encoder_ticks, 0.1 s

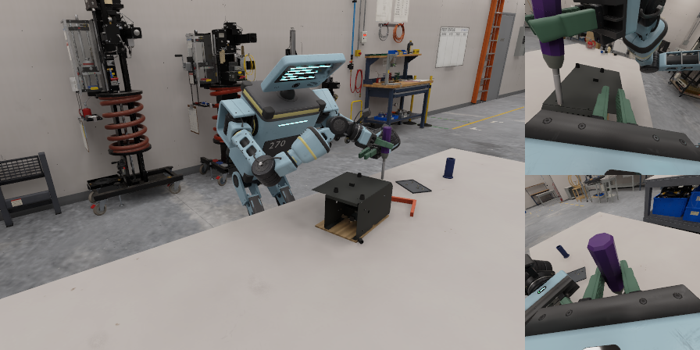R joints 95 10 -49 95 -130 58 12, 619 97 295, 54 76 -37, 82 -58 0, 28. L joints 72 48 -40 111 -59 44 -53, 511 98 225, 17 -98 -14, -99 -17 1, 14. Torso joints 363. Base. Camera 1352 -924 624, -79 50 -35, 54 84 -4
3126,2166,1490,3128,566,2703,2181,28,2862,2600,1589,3307,1374,2547,1441,14,363,0,0,2048

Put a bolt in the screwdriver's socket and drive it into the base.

3120,2160,1498,3128,561,2711,2175,0,2863,2600,1589,3307,1374,2548,1442,14,363,0,0,2048
